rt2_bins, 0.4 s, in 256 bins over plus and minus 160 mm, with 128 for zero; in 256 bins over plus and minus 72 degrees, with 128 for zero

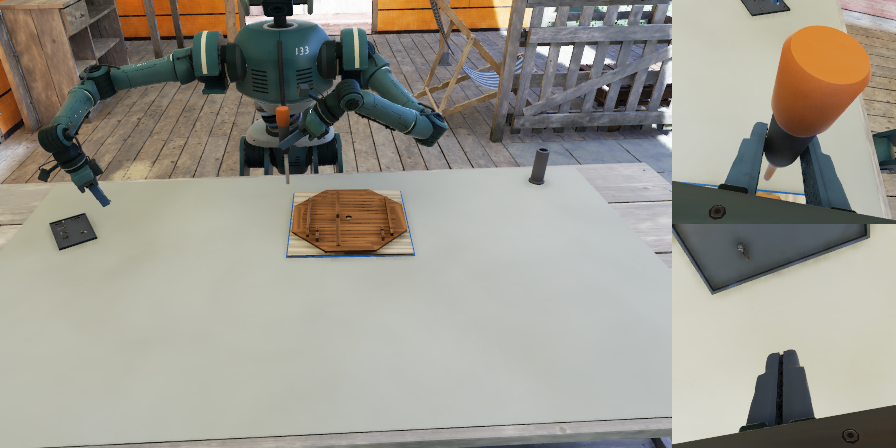R 377 -492 77, -13 28 -95, -90 -43 0, 2. L 369 12 231, -9 -79 -60, -99 11 1, 29. Base. Camera 1610 95 793, -83 3 -55, 5 100 -1

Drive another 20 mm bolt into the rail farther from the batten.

0 131 198 140 152 139 115 254 162 83 148 129 128 148 255 128 128 128
